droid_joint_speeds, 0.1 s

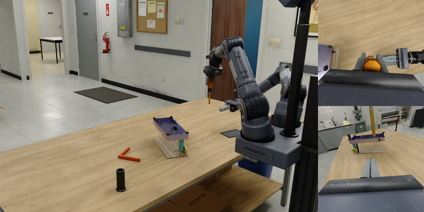R joints 51 65 31 81 33 62 50, 532 -215 177, 26 95 -20, 96 -27 -6, 2. L joints -41 54 -7 62 -19 54 20, 584 -136 364, 38 -18 -91, -41 -91 1, 29. Torso joints 594. Base. Camera -645 1482 793, 70 -66 -28, -69 -73 1

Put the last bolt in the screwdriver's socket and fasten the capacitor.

[-0.05, 0.09, 0.14, 0.03, 0.08, -0.05, -0.18, 0.97, -0.23, 0.06, 0.07, -0.03, -0.04, 0.00, 0.03, 1.00, 0.000, 0.000, 0.000, 0.00]
